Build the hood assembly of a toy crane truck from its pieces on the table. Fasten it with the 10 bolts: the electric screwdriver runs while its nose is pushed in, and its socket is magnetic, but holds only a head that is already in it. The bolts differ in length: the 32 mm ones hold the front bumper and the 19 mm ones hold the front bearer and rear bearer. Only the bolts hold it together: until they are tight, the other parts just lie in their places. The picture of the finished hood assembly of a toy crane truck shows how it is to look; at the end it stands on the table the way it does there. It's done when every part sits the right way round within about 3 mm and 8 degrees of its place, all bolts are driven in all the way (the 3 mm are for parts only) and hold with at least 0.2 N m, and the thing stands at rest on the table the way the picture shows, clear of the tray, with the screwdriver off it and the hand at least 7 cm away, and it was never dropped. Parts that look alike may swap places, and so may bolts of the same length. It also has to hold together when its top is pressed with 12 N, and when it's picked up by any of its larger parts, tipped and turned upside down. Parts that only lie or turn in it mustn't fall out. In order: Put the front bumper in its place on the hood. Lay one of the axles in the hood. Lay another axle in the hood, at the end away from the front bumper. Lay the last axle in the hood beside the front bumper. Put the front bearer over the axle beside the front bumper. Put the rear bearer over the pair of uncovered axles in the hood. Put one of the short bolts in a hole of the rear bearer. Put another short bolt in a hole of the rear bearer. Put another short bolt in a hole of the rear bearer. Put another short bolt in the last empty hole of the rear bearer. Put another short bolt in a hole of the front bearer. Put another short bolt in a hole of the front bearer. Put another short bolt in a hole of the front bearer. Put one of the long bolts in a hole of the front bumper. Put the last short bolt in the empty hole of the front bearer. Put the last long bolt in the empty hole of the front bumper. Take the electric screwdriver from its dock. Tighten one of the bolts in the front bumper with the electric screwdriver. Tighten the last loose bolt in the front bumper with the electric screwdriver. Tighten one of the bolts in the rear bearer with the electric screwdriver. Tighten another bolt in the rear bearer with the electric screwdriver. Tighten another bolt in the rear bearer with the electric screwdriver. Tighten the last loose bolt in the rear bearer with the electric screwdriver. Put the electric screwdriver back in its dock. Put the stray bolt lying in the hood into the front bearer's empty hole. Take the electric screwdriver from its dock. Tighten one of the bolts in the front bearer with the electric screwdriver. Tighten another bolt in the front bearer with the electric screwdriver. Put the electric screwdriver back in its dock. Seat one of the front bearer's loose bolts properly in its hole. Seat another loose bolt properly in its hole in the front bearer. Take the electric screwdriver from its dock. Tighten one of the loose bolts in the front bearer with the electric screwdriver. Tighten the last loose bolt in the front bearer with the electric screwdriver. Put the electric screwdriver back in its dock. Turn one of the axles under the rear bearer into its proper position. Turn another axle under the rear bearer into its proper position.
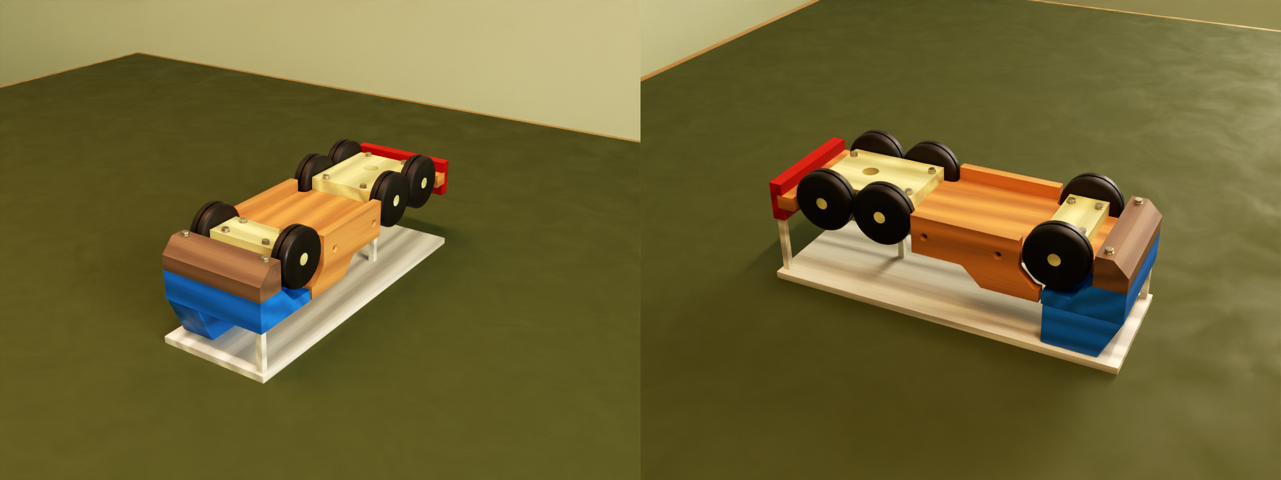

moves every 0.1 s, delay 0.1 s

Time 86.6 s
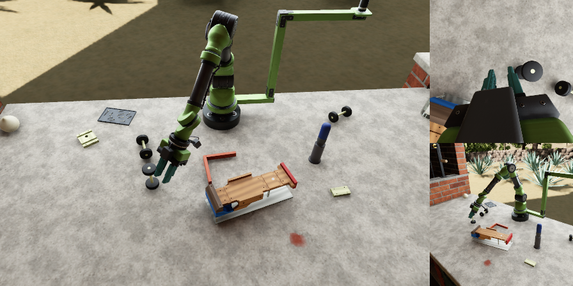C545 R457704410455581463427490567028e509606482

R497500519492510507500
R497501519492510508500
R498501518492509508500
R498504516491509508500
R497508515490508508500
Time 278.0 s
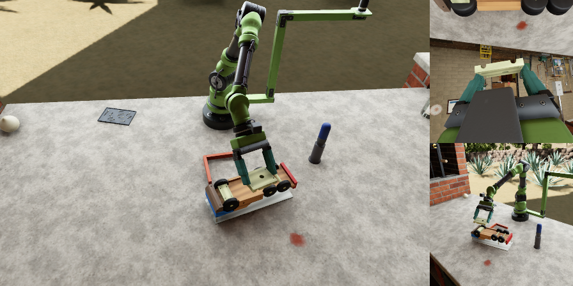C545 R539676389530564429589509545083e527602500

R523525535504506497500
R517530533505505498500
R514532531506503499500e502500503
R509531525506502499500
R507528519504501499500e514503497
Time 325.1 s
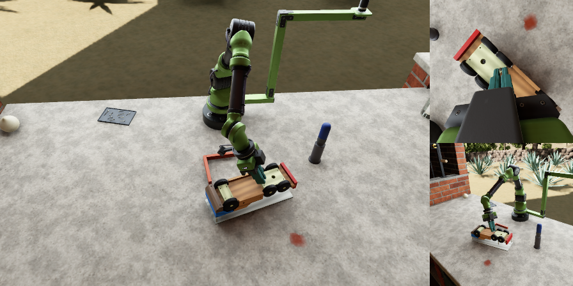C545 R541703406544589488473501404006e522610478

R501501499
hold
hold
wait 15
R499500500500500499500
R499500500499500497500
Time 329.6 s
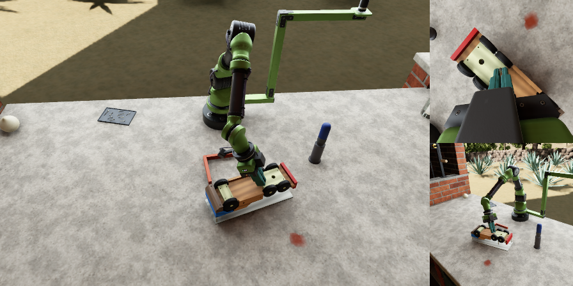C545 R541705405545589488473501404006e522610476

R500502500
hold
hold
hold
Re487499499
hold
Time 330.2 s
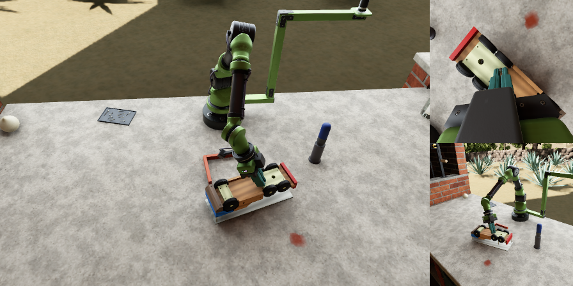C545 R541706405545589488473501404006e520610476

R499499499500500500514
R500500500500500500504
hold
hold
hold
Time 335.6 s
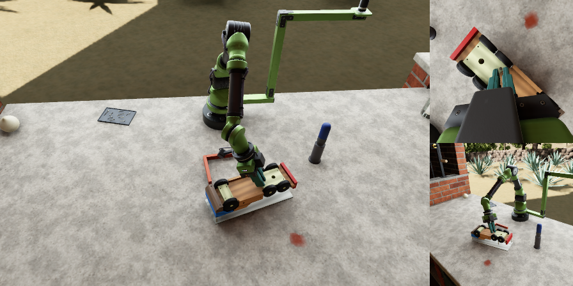C545 R541704406545589489473501404010e519610477

R484484504506508498500
R473487507511517496500
R464492509516524494500
R461496511519528493500
R462499513519528493500
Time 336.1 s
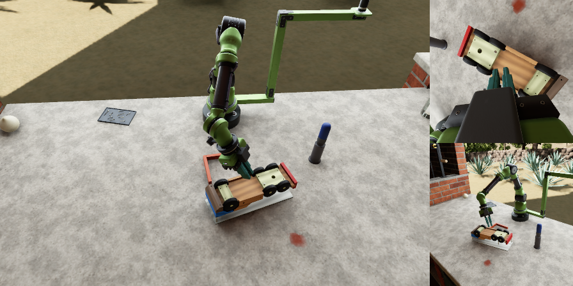C545 R526698409549587493444525421010e514608478

R463500514518528492500
R464501514518529492505
R465502514518529492500
R467502515517529491500
R467502515516529491500
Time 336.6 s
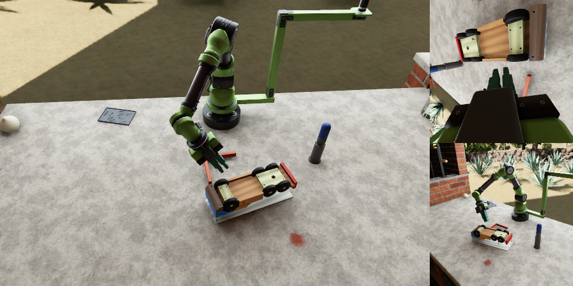C545 R507698417558581492421554472010e507609477

R467502516516529491505e491503496
R468503516516529491497
R469503516515529491500
R468503517514529490500
R468503518514530490500
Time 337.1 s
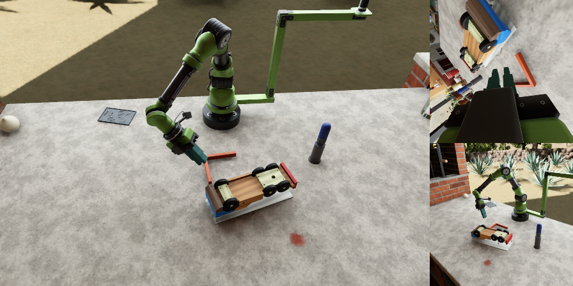C545 R489700426564574480433567532012e501610475

R469503517514530490500
R469503517513530490500
R469503518512530489500
R469504519511530489500e488505496
R468504520511531489500
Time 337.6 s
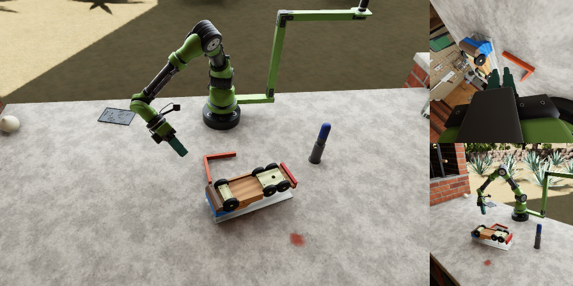C545 R472701436562568460478564574012e494612475

R468504521510531489500
R468504522509531488500
R468505524509531488500
R468505526508531488500
R467505528507532489500e484508497
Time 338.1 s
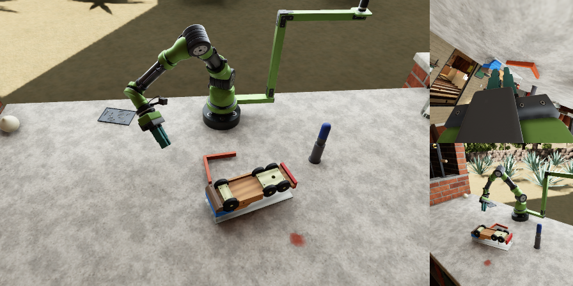C545 R457704447549565441532550581012e488615474

R467505530506532489500
R467505531505532489500
R467506533504532489500
R468507535504532489500
R469508538503533490500
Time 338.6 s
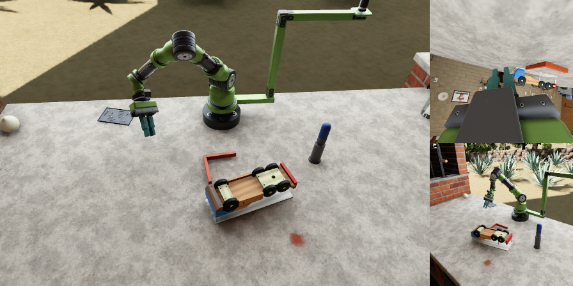C545 R437707465518563425585529545012e475620474

R470507540502533491500e479514501
R472508544501533491500
R473508547500533491500
R475509548499533492500
R477509549499533494500e475519507
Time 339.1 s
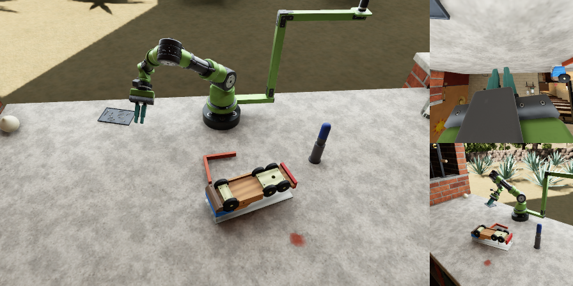C545 R422711489482564425598512486012e463628478

R480510551498532495500
R483510552497531496500
R486512551497530496500e473527511
R490514549497528497500e473536506
R493514542497523499500e476539505
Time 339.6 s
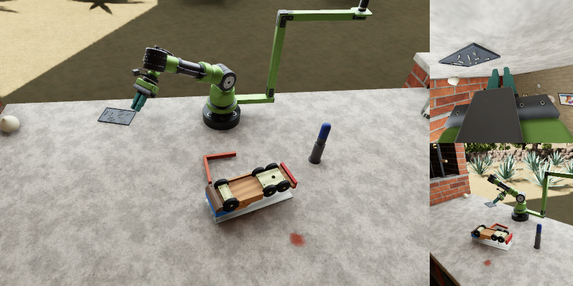C545 R414716514451563440579503439012e451637483

R496512532498517500500e481537503
R498509521499512500500e487532499
R498506513499507500500e492526497
R499504506500503500500
hold
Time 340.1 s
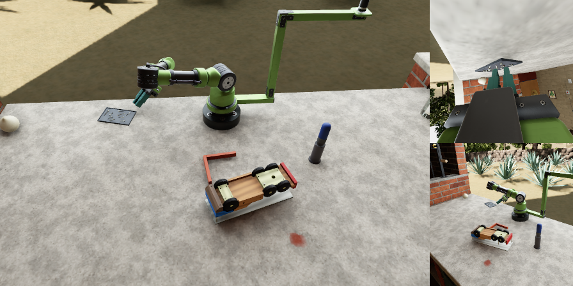C545 R412721528438561451562500422012e442655484

hold
hold
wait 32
R498500498
R495501495
R490503491
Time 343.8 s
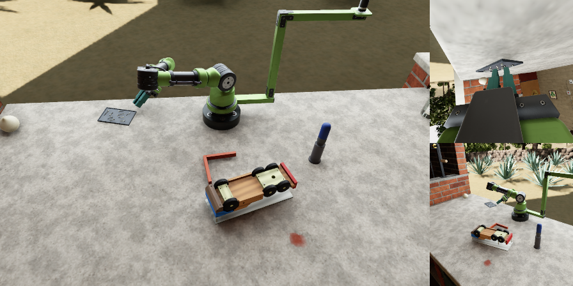C545 R412721527438562452562500421012e442657482

R485505488
R482506487
R483506487e506523483
R489507491
R495508495
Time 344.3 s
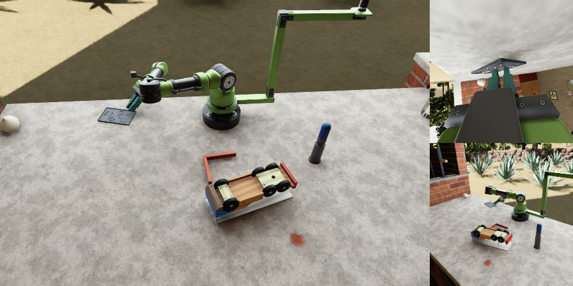C545 R405724521438562451562500422012e445665475

R499507499
R500505500
hold
hold
R501502500500500500488
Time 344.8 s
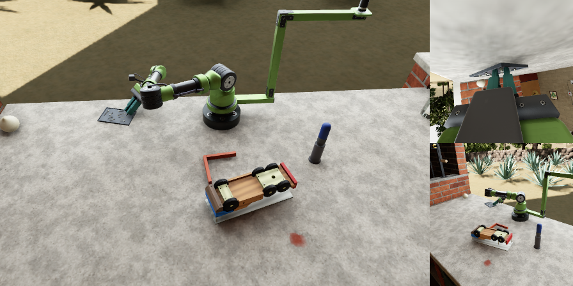C545 R403726520438561451562501421012e445669474

hold
hold
hold
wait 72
R501499500
R501495499
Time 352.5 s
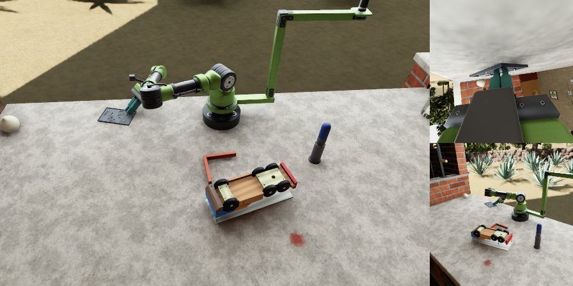C545 R403726520438561451562500421006e445669474

R503489492500496499500
R506485483500491497500
R511486471500484496500e510473494
R515488460500478496500
R520491452499474496500
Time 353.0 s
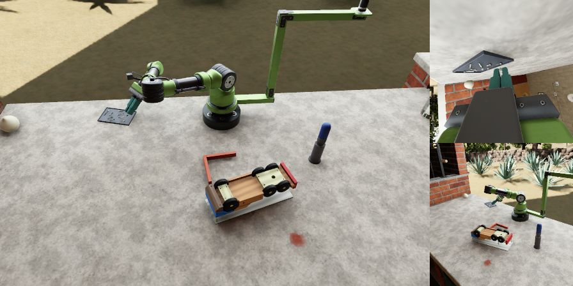C545 R408720508452564440577497436006e449657471

R525493450499472497500
R528494451498471498500
R530494452496470499500e517474497
R532493454495470501500
R533492455494470502500
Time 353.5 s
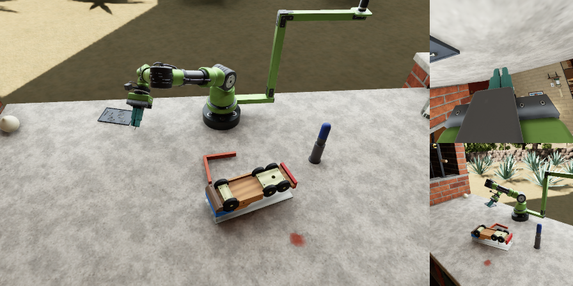C545 R421717485487562423598494479006e457644468

R535490457493470503500
R537489458492470503500
R538488460491469504500
R539487463489469505500
R540486466487469506500e513484504
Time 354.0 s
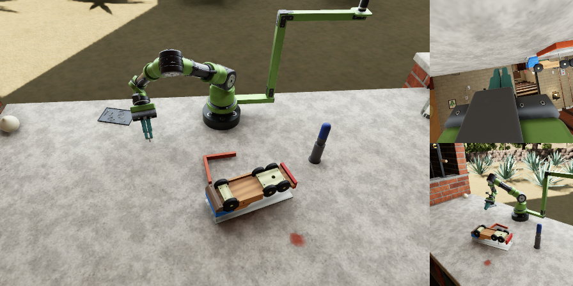C545 R440711463529552420594501534006e467632469

R540486468486470506500
R540486471486470506500
R540486475485470506500
R539486478483471506500
R537486481482472506500
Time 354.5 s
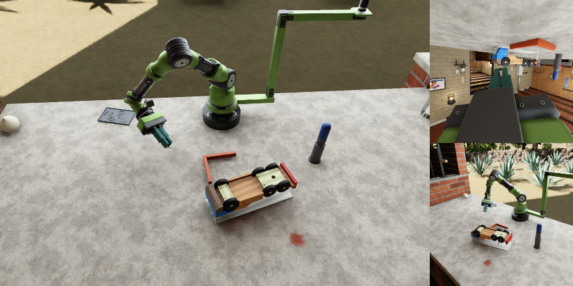C545 R464703446569536437556529578006e474623472

R535486483481473506500
R534487485481473506500
R533487487480474506500
R533488489479474505500
R531489491479475505500e507497498
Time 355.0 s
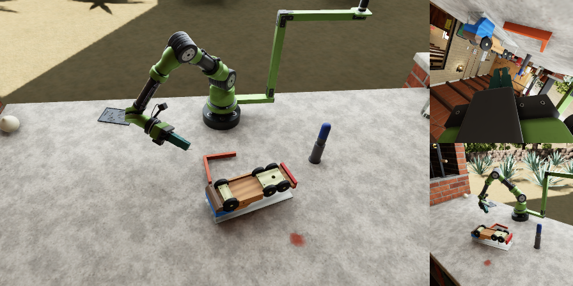C545 R483696438590528466510563577006e477620474

R529489493479475504500
R528490493478475504500
R527491493477475503500
R525492494477476503500
R523493495477476502500
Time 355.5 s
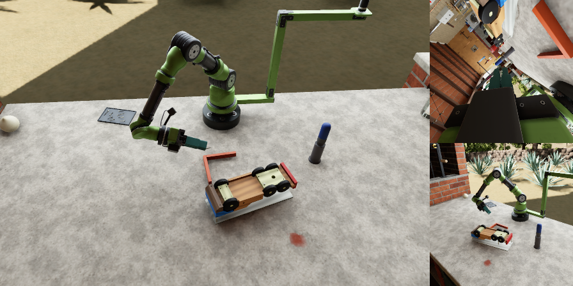C545 R498691434596527499476588541006e480619473

R522494495477476502500
R521495495476476501500
R521496495476477501500
R519497494476477500500
R518497493476476500500
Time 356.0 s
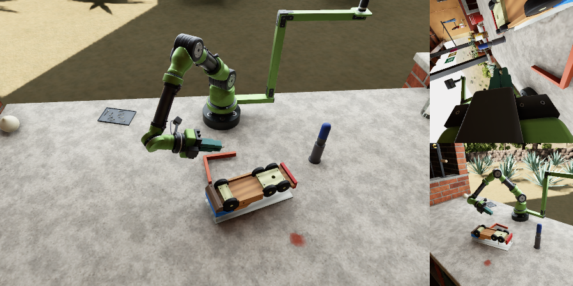C545 R509688432590535527467594486006e482619471

R518498493477476499500
R517500493477476499500
R516501493476477498500e510501493
R516501492476477498500
R517501490477476498500
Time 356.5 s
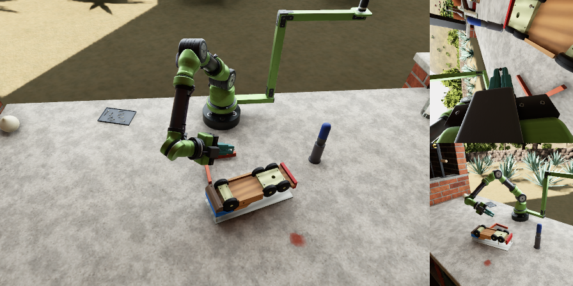C545 R518688428574550545487576437006e486620468

R517503489477476498500
R517503489477476497500
R517504488477476497500
R517505487477475497500
R517506486478475497500
